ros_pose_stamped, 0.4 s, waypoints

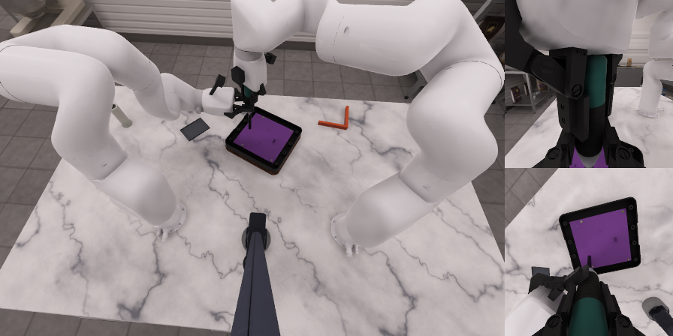R 425 57 275, 1 0 -100, -65 -76 -1, 34. L 425 66 230, 0 -100 0, -100 0 1, 34. Camera -98 5 787, 44 4 -90, 8 -100 0
right_pose: {position: {x: 0.4255, y: 0.0565, z: 0.2749}, orientation: {x: -0.939, y: 0.344, z: -0.006, w: 0.002}}
right_gripper: {position: 0.0336}
left_pose: {position: {x: 0.4251, y: 0.0661, z: 0.2300}, orientation: {x: 0.502, y: -0.497, z: 0.500, w: 0.501}}
left_gripper: {position: 0.0337}

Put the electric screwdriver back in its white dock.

right_pose: {position: {x: 0.4255, y: 0.0565, z: 0.2749}, orientation: {x: -0.939, y: 0.344, z: -0.004, w: 0.001}}
right_gripper: {position: 0.0597}
left_pose: {position: {x: 0.4247, y: 0.0663, z: 0.2302}, orientation: {x: 0.500, y: -0.501, z: 0.500, w: 0.499}}
left_gripper: {position: 0.0000}
